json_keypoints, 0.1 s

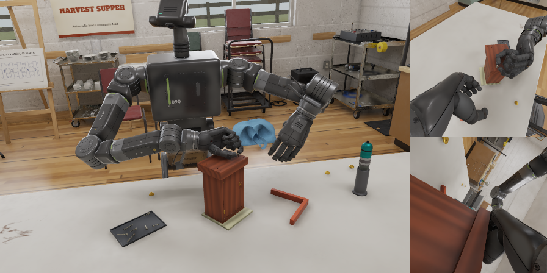R 461 132 205, 70 69 -18, -71 71 0, 2, tips 18 35 106, 19 60 108, 7 43 74, -10 40 66, -21 39 59. L 454 249 211, -55 -20 -81, -72 60 35, 44, tips 15 -18 124, 21 -76 125, 4 -76 125, -13 -77 122, -28 -79 109. Base. Camera 1331 -71 654, -91 10 -40, 13 99 -5
{"right": {"points": [377.0, 49.0, 226.1, 468.4, 124.7, 205.0, 453.0, 140.1, 205.1], "thumb": [18.0, 34.7, 105.8], "index": [18.5, 59.9, 107.7], "middle": [6.5, 43.2, 74.0], "ring": [-9.8, 40.4, 66.2], "little": [-21.4, 39.3, 59.5]}, "left": {"points": [520.6, 272.5, 308.3, 431.2, 267.9, 222.2, 477.2, 229.7, 200.2], "thumb": [14.8, -17.8, 124.0], "index": [21.3, -76.5, 125.2], "middle": [3.8, -76.5, 125.3], "ring": [-13.0, -76.5, 121.9], "little": [-27.7, -78.8, 109.1]}, "base": [0.0, 0.0, 0.000]}

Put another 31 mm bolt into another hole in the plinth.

{"right": {"points": [371.7, 43.5, 238.8, 463.4, 118.7, 217.2, 448.0, 134.3, 217.3], "thumb": [18.1, 35.2, 105.8], "middle": [6.5, 43.6, 73.8], "ring": [-9.8, 40.4, 66.3], "little": [-21.4, 39.3, 59.6]}, "left": {"points": [520.5, 272.3, 308.5, 431.1, 267.8, 222.4, 477.2, 229.4, 200.2], "thumb": [15.0, -17.9, 124.0], "index": [21.2, -76.8, 125.3], "middle": [3.7, -76.5, 125.2], "ring": [-13.0, -76.7, 121.9], "little": [-27.7, -79.0, 109.1]}, "base": [0.0, -0.2, 0.000]}
